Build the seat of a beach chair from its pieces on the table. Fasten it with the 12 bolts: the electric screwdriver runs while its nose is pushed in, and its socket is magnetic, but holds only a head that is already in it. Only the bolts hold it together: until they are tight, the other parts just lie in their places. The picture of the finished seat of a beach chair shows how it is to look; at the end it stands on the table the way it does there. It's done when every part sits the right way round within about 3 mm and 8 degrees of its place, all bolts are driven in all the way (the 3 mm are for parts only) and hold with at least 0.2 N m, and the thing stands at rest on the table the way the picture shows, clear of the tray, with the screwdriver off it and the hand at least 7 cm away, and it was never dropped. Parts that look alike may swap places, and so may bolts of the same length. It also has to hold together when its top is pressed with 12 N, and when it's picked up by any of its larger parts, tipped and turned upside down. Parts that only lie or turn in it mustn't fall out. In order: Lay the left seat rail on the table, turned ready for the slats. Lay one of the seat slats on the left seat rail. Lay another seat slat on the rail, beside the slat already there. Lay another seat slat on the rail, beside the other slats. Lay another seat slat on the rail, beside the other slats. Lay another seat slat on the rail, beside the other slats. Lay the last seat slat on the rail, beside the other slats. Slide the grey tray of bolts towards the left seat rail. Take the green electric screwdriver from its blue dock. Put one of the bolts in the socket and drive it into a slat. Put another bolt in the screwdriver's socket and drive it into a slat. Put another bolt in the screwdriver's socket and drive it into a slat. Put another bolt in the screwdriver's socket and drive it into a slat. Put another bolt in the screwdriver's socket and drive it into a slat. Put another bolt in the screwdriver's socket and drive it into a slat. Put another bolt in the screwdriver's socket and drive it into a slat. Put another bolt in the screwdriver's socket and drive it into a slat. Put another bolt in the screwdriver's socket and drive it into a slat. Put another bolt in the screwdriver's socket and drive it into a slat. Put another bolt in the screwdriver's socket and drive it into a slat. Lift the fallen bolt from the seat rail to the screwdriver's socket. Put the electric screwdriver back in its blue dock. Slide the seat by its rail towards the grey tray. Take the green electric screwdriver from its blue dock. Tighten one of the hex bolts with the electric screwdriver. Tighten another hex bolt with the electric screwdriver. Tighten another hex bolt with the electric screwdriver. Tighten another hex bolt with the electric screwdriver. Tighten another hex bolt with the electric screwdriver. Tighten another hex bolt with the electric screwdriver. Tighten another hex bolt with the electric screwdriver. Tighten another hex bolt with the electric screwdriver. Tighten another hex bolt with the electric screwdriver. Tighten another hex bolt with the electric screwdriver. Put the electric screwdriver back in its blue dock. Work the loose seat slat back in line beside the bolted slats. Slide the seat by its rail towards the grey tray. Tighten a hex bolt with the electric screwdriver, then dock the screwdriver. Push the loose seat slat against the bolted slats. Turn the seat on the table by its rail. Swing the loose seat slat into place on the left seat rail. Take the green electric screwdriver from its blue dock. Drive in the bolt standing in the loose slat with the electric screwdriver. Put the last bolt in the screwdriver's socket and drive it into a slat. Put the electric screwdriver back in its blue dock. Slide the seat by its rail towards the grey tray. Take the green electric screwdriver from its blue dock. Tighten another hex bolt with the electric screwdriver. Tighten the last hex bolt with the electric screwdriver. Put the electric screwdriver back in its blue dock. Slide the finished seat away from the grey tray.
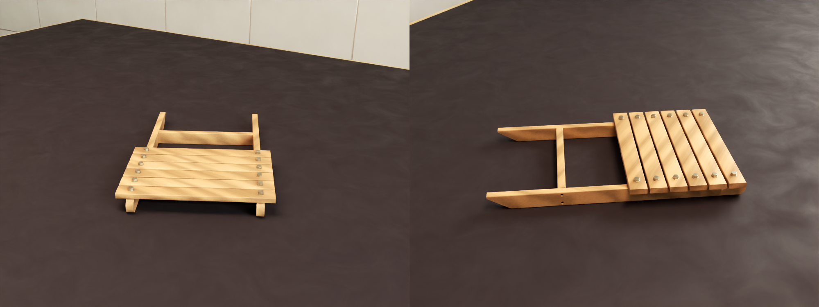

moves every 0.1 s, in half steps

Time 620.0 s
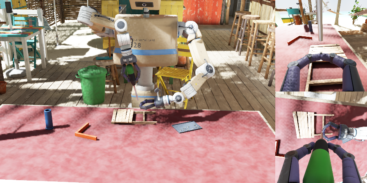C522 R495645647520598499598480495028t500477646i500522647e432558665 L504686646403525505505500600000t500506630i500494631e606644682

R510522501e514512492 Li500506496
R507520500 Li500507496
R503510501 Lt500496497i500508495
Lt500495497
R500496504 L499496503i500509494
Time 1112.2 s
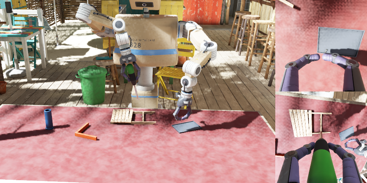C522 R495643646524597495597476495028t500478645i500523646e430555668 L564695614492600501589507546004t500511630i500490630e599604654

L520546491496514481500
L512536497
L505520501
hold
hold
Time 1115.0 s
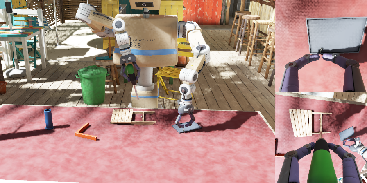C522 R495643646524597495597476495028t500478645i500523646e430555668 L567704612499600500593501537006t500512630i500489631e592608654

L499496505500534500500t500502500i500498500
L499496505500548500500t500501500i500499500
L499496505500562500500t500502500i500498500
L500496504500576500500t500501500
L500496504500576500500t500502500i500498500
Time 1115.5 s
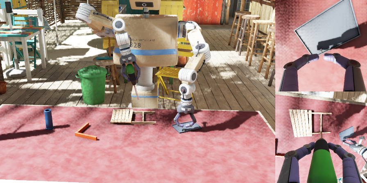C522 R495643646524597495597476495028t500478645i500523646e430555668 L567704613500600500599501485010t500514630i500487631e591606653

L501496506500568500500e493484495
L500496507500554500500
L500494504500538500500
L499496503500524500500
hold
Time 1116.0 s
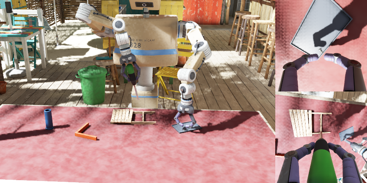C522 R495643646524597495597476495028t500478645i500523646e430555668 L567704613500600501586501449012t500515630i500486631e591603652

hold
L500496504
hold
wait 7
L500498504
L500508504
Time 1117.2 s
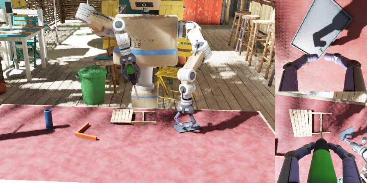C522 R495643646524597495597476495028t500478645i500523646e430555668 L567704613500600501586501450012t500515630i500486631e591603652

L502518503
L501520502
L499516503497498499500
L500508504
hold
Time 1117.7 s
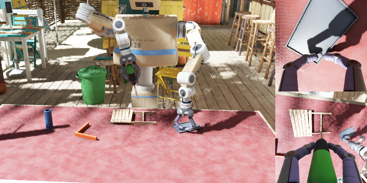C522 R495643646524597495597476495028t500478645i500523646e430555668 L567708613500600500587500450012t500515630i500486631e589606653

hold
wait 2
L500500504
L500506504
L502508503
L504504502
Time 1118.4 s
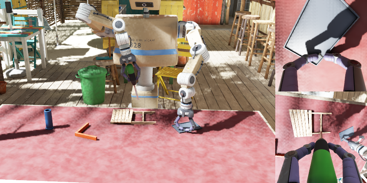C522 R495643646524597495597476495028t500478645i500523646e430555668 L567710613500600500587500450012t500514629i500486631e589607653

L504500502
L504500502
L505500501
L505498501t500502503
L505498501
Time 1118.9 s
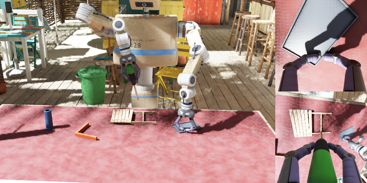C522 R495643646524597495597476495028t500478645i500523646e430555668 L568710612500600500587500450010t500513628i500486631e589608653

L507498500t500503503
Lt500504503
hold
Lt500505504
hold
Lt500505504
L505500504t500505504
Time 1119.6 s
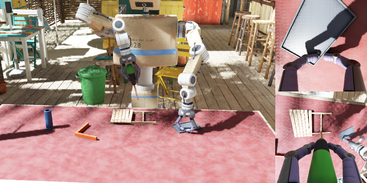C522 R494643646524597495597476495028t500478645i500523646e430555668 L569710612500600500587500450010t500513629i500486631e588608653

Lt500506504
L507502505
hold
Lt500506504
L503506505
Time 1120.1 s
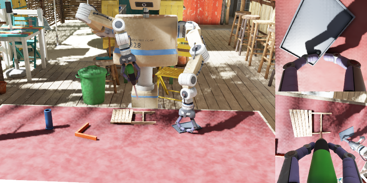C522 R494643646524597495597476495028t500478645i500523646e430555668 L569710612500600499587500450011t500514629i500486631e589608653

Lt500506505
L503506505t500507505
Lt500507506
hold
Lt500508507
Lt500505506i500502500
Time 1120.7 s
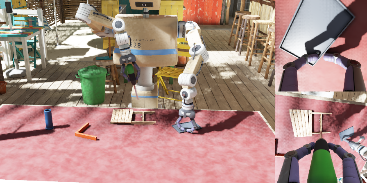C522 R494643646524597495597476495028t500478645i500523646e430555668 L569710612500600499587500450011t500513628i500486631e588608654

L503504505t500499503i500505500
L503500505t500498502
Lt500498502i500505500
L500498507t500498502i500501500
Lt500498501
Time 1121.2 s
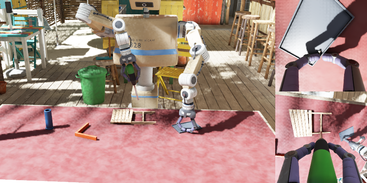C522 R495643646524597495597476495028t500478645i500523646e430555668 L570710612500600500587500450004t500510629i500490631e589608653

Lt500498501i500500499
Lt500497501
hold
Lt500498502
Lt500501500i500505498
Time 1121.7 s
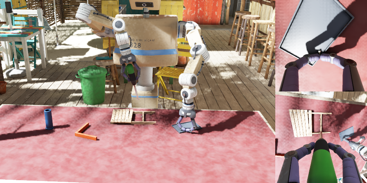C522 R495643646524597495597476495028t500478645i500523646e430555668 L570710612500600500587500450000t500506629i500490631e589608653

L499498505t500497497i500512493
Lt500493494i500517489
Lt500492495i500517489
L504494502500500500500t500492496e490512503
hold
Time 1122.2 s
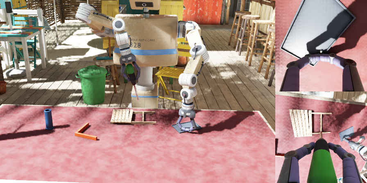C522 R494643646524597495597476495028t500478645i500523646e430555668 L570710612500600500587500450000t500505628i500494629e589608654

L504496502i500516490
Lt500492495
hold
Lt500494496i500513492
Lt500500499i500505497
Lt500506502i500497501
Lt500507502i500495501
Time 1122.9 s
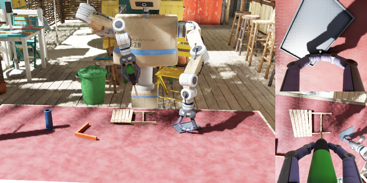C522 R495643646524597495597476495028t500478645i500523646e430555667 L570710612500600500587500450000t500508628i500493629e589609654

hold
Li500495502
Lt500503502i500497501
hold
L500492504
L500486504
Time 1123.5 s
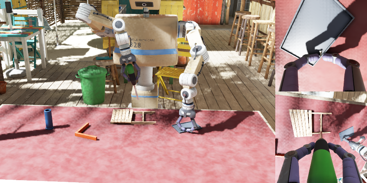C522 R495643646524597495597476495028t500478645i500523646e430555667 L570710612500600500587500450007t500512630i500488631e589609654

L500478504i500501500
L500468504t500499500
L500468504
L500472504
L500482504
